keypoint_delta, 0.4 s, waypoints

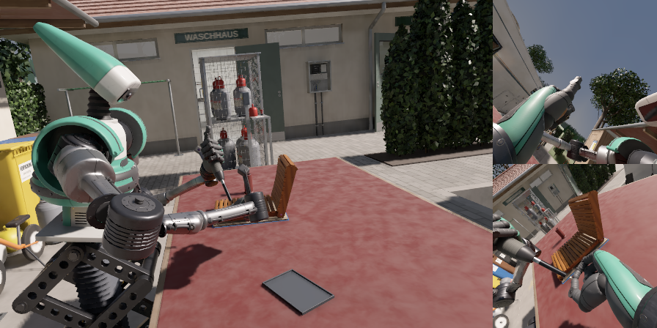R -78 365 992, -73 36 58, 66 14 74, 0, tips 18 41 106, 19 52 107, 7 45 62, -10 43 56, -22 42 51. L -169 171 1033, -44 -37 -82, -81 55 19, 0, tips 66 -95 79, 22 -44 77, 5 -39 75, -11 -36 73, -28 -42 75. Base. Camera 481, -2 22 97, 100 9 0

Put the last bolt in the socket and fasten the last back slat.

R474496480547508547554501540t502517490i504483487m500500501r501500500l500500500 L500499500499501499499501499t499499499i500499497m500499495r500499495l500500499 B500500500
